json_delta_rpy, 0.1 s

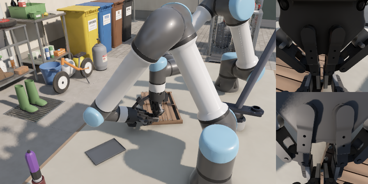R 360 133 812, 1 0 -100, 69 -73 1, 5. L 373 144 808, -70 -63 -34, -67 74 0, 30. Camera 72 1046 1454, 34 -82 -47, -93 -38 -2

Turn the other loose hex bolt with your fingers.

{"right": {"grip": 0.00}, "left": {"grip": 0.00}}
